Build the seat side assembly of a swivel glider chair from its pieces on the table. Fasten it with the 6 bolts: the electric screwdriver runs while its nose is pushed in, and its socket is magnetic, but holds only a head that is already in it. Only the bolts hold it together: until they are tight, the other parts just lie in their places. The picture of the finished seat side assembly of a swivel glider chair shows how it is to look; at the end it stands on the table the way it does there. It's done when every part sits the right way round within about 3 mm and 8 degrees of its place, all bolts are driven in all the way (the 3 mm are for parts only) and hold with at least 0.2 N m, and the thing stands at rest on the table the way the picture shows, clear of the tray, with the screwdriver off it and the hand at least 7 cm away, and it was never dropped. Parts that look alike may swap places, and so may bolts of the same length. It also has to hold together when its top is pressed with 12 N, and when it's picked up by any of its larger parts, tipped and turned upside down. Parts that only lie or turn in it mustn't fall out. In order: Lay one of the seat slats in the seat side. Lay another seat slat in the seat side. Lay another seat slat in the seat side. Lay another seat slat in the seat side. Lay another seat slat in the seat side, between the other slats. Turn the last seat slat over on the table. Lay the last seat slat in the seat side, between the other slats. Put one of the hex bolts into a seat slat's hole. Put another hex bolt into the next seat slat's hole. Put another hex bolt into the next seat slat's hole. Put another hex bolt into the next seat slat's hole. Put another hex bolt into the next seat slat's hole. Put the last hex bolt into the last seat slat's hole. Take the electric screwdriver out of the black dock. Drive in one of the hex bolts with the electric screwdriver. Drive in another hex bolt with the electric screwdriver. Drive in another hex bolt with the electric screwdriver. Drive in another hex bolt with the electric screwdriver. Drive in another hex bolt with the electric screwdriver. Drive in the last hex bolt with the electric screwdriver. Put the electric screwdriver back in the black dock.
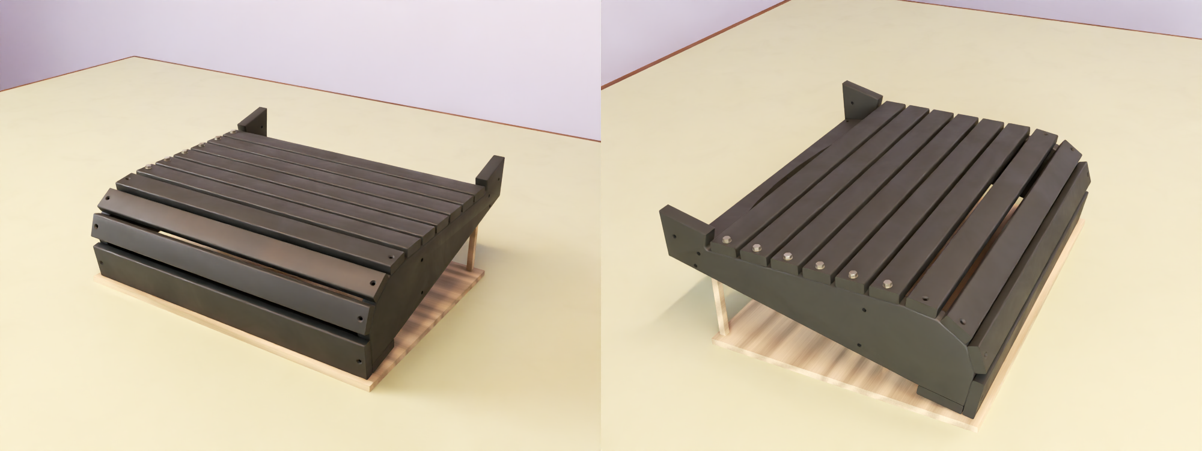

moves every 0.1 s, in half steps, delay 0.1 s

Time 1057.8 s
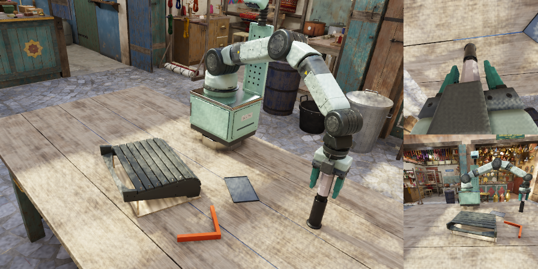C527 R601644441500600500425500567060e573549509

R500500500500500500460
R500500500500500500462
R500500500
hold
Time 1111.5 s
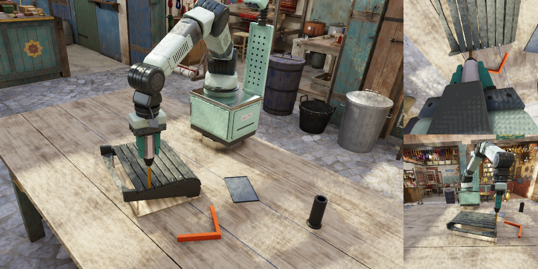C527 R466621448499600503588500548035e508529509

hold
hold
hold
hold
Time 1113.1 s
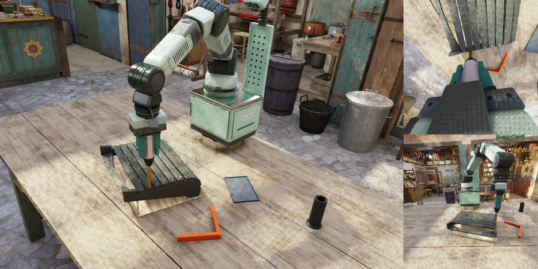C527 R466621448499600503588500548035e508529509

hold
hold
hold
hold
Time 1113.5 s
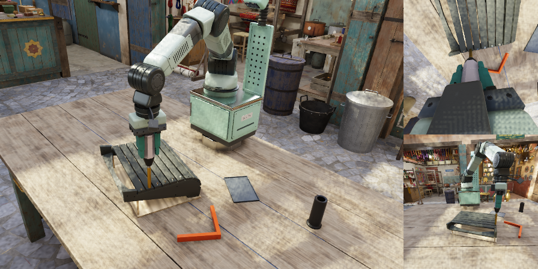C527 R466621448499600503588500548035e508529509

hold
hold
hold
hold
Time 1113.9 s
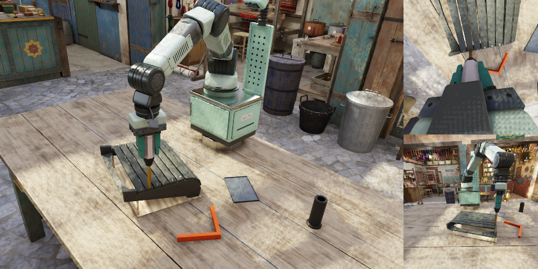C527 R466621448499600503588500548035e508529509

hold
hold
hold
hold
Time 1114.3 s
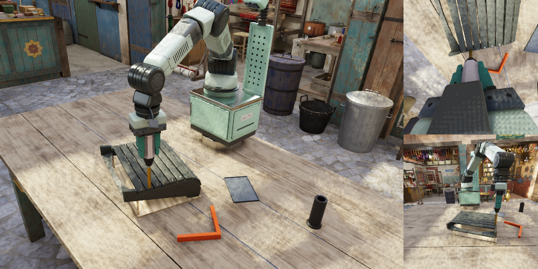C527 R466621448499600503588500548035e508529509

hold
hold
hold
hold
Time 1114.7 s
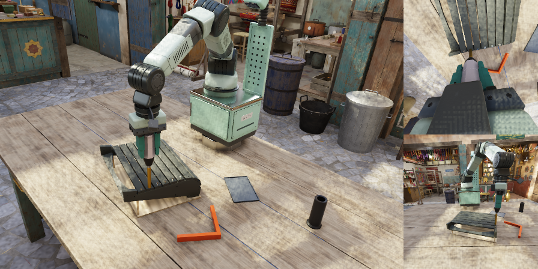C527 R466621448499600503588500548035e508529509

hold
hold
hold
hold
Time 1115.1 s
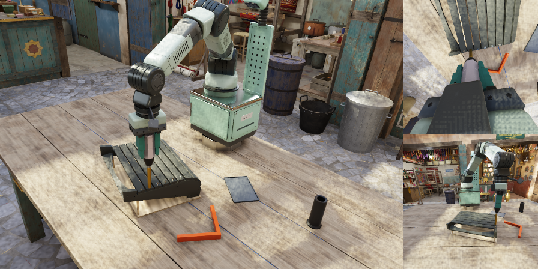C527 R466621448499600503588500548035e508529509

hold
hold
hold
hold
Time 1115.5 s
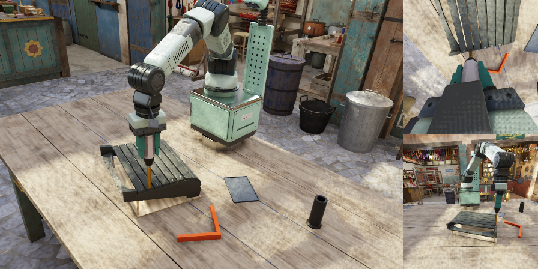C527 R466621448499600503588500548035e508529509

hold
hold
hold
hold
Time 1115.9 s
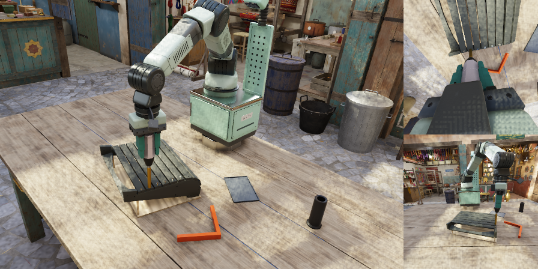C527 R466621448499600503588500548035e508529509

hold
R500504500
R500496500
R502488502
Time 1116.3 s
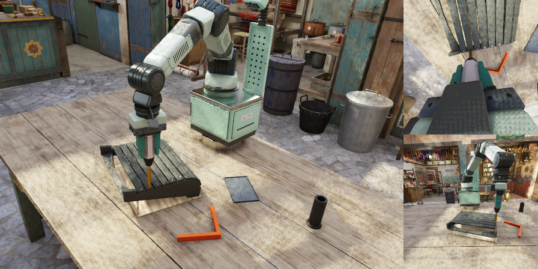C527 R466620448499600503588500548035e508529509

R506484504
R512476507
R521480511
R525488513
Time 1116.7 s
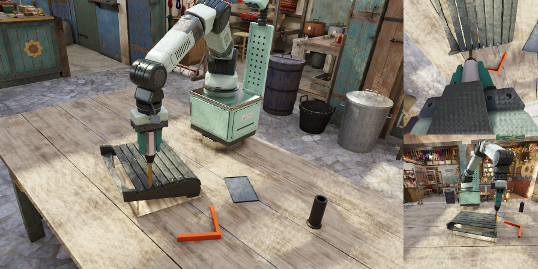C527 R468618448498600502588500548035e510527510

R523494513
R515496509
R506498504
hold
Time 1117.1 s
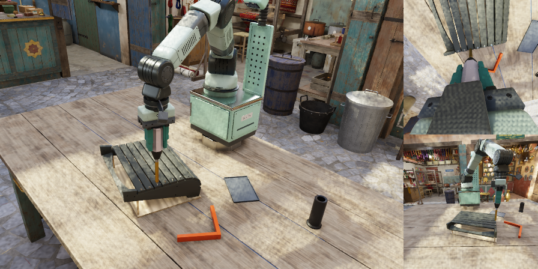C527 R472616451499600502588500548035e513523512

hold
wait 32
R500502500
R500506500
R500508500
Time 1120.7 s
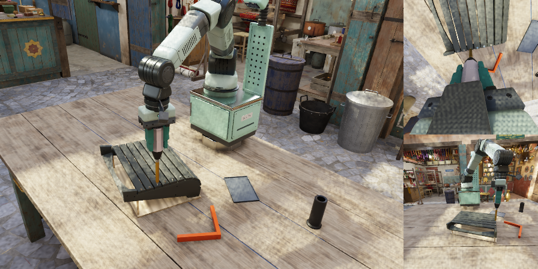C527 R472617451499600502588500548035e513523512

R500506500
R498504502
R498504504
R496504502
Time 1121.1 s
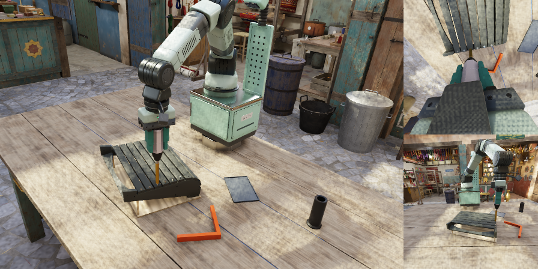C527 R472618451499600502588500548035e513524512

R498502498
R500500496
R502500494
R504500498
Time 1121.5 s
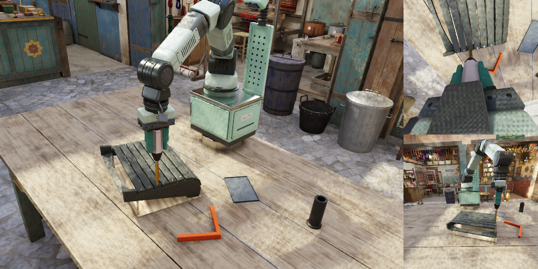C527 R472618451499600503588499548035e512524512

R506502502
R504500504
R500500506
R496500504
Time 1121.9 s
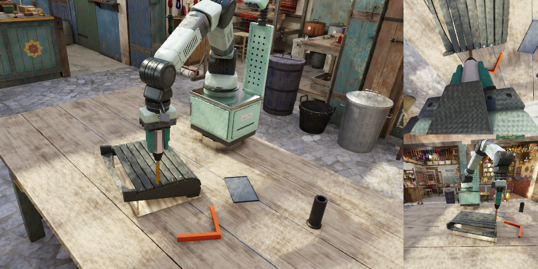C527 R473618451498600502588501548035e513524512

R494500500
R494502496
R498502494
R502500496
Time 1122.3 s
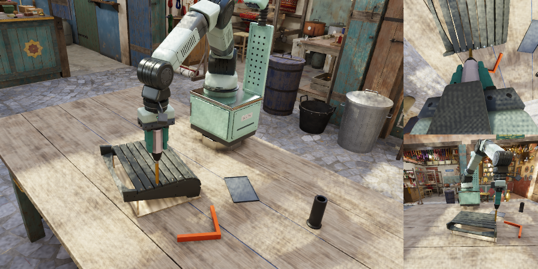C527 R472618451499600503588499548035e512524512

R506500498
R506500502
R502500504
R498500506
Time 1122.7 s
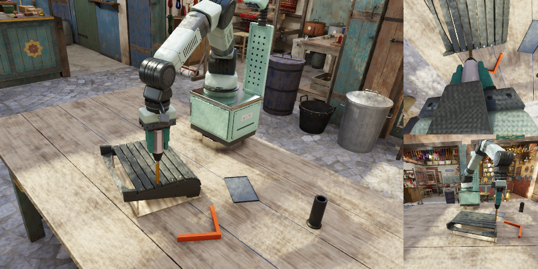C527 R473618451498600503588501548035e513524512

R496500504
R494500500
R494500496
R498500496
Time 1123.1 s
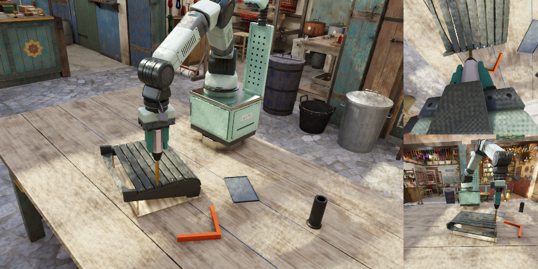C527 R472618451499600502588500548035e512524512

R502500500
R504500500
R502500500
hold
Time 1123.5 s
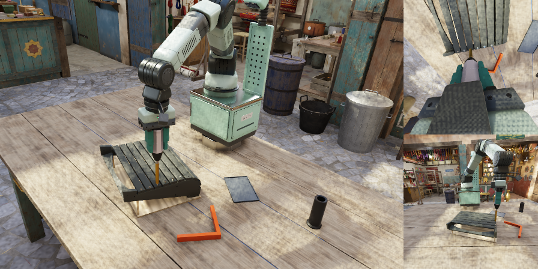C527 R472618451498600503588500548035e513524512

hold
hold
hold
hold
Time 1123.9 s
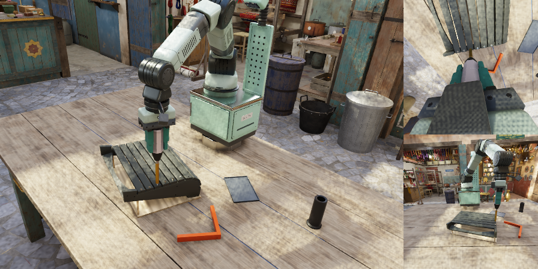C527 R472618451498600503588500548035e513524512

hold
hold
hold
R500500502500502500500
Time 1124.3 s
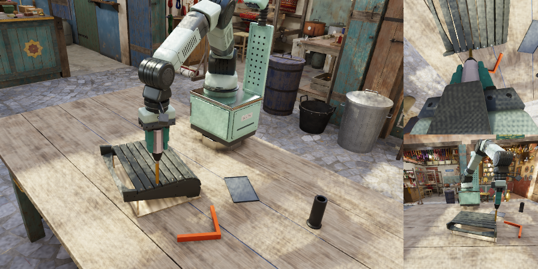C527 R472618451498600503588500548035e513524512

R498500504500504500500
R496500502500508500500
R496500498502508500500
R498502496502508500500
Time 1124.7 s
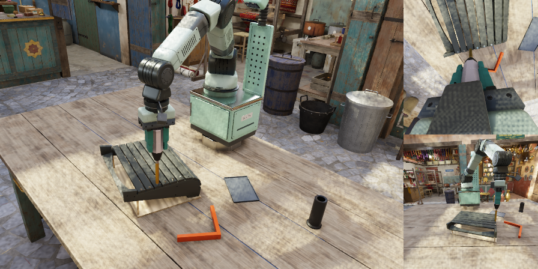C527 R472618451499600502590500544035e513524512

R500500496500508502500
R504500498500508502500
R504500498500506500500
R504500502498506500500
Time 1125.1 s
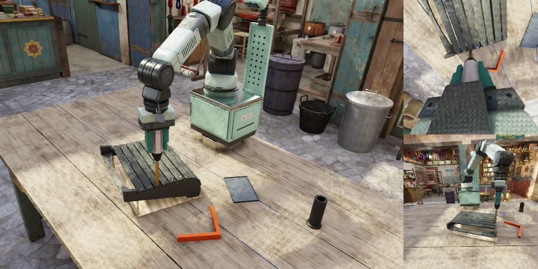C527 R472618451499600503592500538035e513525511

R502502506498508500500
R500500504500508500500
R496500502502508500500
R494500500502508500500
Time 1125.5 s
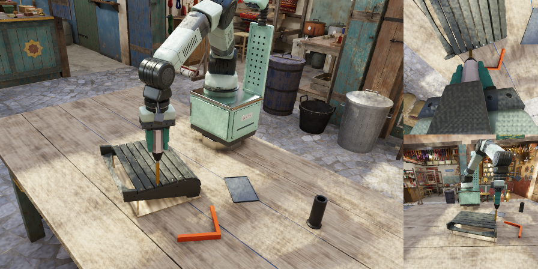C527 R472618451499600502594501534035e514524512

R494500498500508500500
R498500496500508500500
R502500496500508500500
R504498498500508502500
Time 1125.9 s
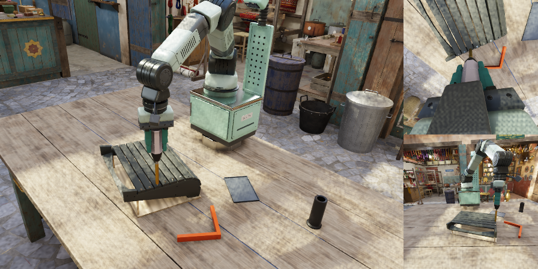C527 R472618451500600503596499527035e513525511

R504500500500508502500
R502500502500508500500
R500502504500506498500
R498502506500506500500
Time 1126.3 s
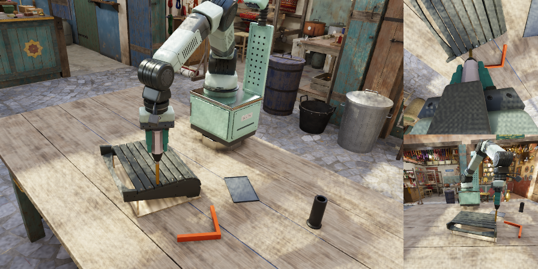C527 R472618451499600503598500522035e514525510

R496502504500508500500
R496500502502508500500
R498500498502508500500
R500500498502508500500
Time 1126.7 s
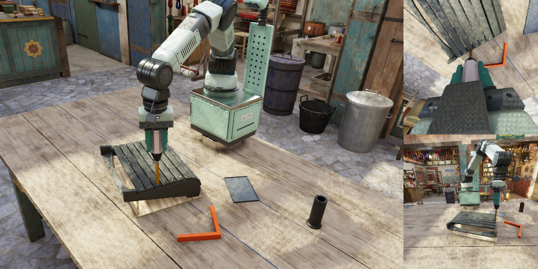C527 R472618451500600502599500516035e514525511

R500500500500508502500
R500500500500506502500
hold
hold
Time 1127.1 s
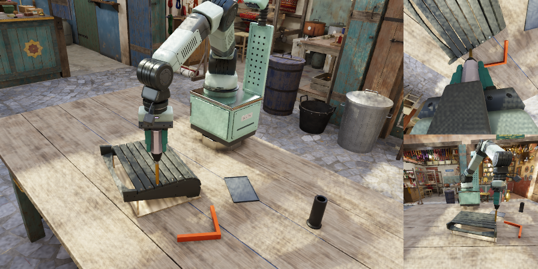C527 R472618451500600502599500511035e515525510

hold
hold
hold
hold
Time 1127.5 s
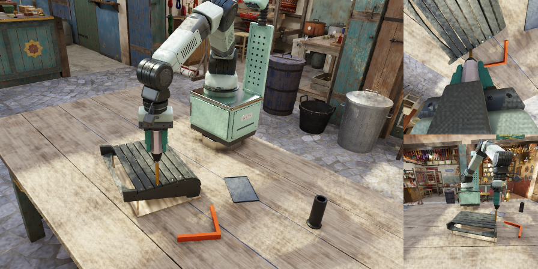C527 R472618451500600502599500511035e515525510

hold
hold
R502502502
hold
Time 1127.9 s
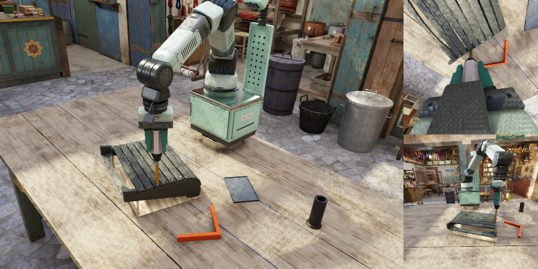C527 R472618451500600502599500511035e515525510

R502500502
hold
hold
hold
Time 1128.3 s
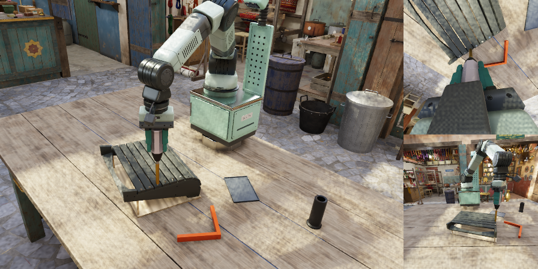C527 R472618451499600502599501511035e515525511

hold
hold
hold
hold
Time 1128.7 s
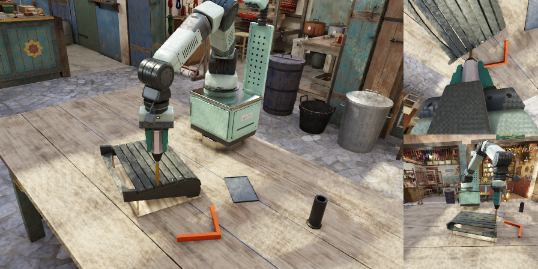C527 R472618451499600502599501511035e515525510

hold
hold
hold
hold
